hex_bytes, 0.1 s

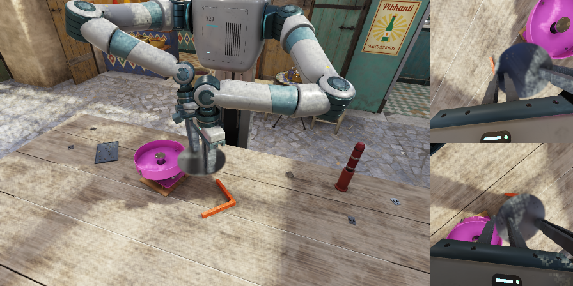R -66 525 699, 11 97 -23, 41 -26 -88, 34. L -10 517 578, 2 100 -1, -42 2 91, 17. Base. Camera 698, 1 59 81, 100 -2 0

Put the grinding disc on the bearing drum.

800800800800800800C14800800800800800800F067FA7497FF
